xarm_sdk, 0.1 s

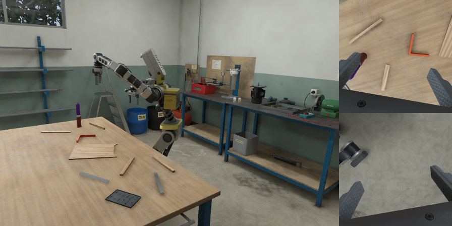R 399 -261 181, 0 0 -100, 88 -47 0, 110. L 516 219 441, 4 2 -100, -30 95 1, 110. Base. Camera -537 2019 708, 23 -94 -25, -97 -24 3
right.set_servo_cartesian([399.3, -260.7, 181.3, -179.8, 0.2, 62.2])
right.set_gripper_position(850)
left.set_servo_cartesian([516.4, 219.1, 440.9, 179.6, 2.6, -162.3])
left.set_gripper_position(850)
base.move(0.0, 0.0, 0.0)

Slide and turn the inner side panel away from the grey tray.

right.set_servo_cartesian([399.3, -260.5, 181.4, -179.9, 0.2, 62.2])
left.set_servo_cartesian([512.9, 257.8, 407.9, 181.1, 4.6, -145.7])
base.move(-0.2, 0.0, 0.0)
